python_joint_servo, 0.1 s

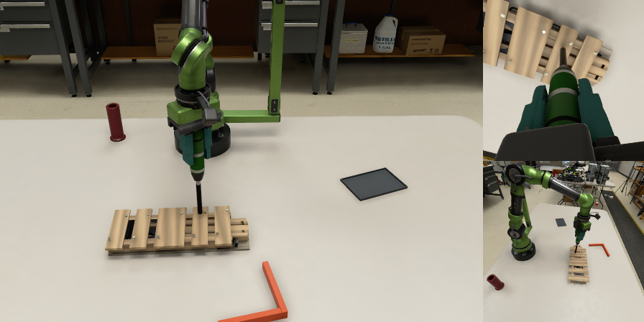R joints -6 11 -5 100 -23 82 124, 387 13 212, 0 0 -100, -56 83 0, 31. Camera 1177 86 723, -83 2 -56, 3 100 0
arm.servo_j([-0.111, 0.198, -0.086, 1.738, -0.393, 1.430, 2.159])
arm.gripper.move(0.031)

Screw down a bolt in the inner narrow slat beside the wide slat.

arm.servo_j([-0.114, 0.189, -0.084, 1.745, -0.395, 1.431, 2.163])
arm.gripper.move(0.000)
